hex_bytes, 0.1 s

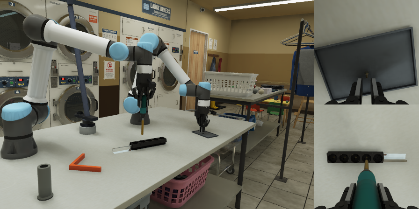R -63 193 1173, -1 100 1, -84 0 -55, 32. L 305 396 1460, 1 100 -1, 38 -1 -93, 12. Camera 1196, 1 17 99, 100 -4 0

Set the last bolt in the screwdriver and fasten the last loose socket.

800800800800800800BCA7FF7FF824800800800DC0
